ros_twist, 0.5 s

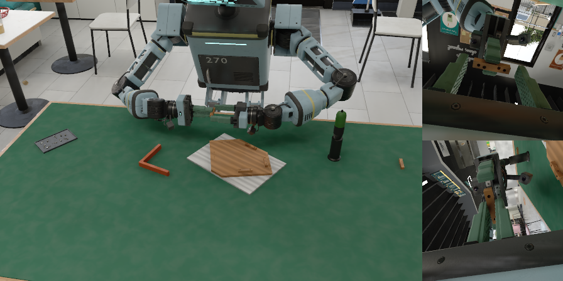R 485 -13 934, 1 100 0, 0 0 -100, 10. L 487 9 933, -1 -100 0, 100 -1 0, 68. Base. Camera 1770 258 1752, -79 -17 -59, -18 98 -4

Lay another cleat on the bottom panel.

right_twist: {linear: {x: 0.014, y: 0.005, z: -0.026}, angular: {x: -0.40, y: -0.06, z: 0.00}}
right_gripper: {position: 0.000}
left_twist: {linear: {x: 0.000, y: 0.132, z: 0.050}, angular: {x: 0.15, y: -0.01, z: -0.02}}
left_gripper: {position: 0.068}
cmd_vel: {linear: {x: 0.000, y: 0.000}, angular: {z: 0.000}}
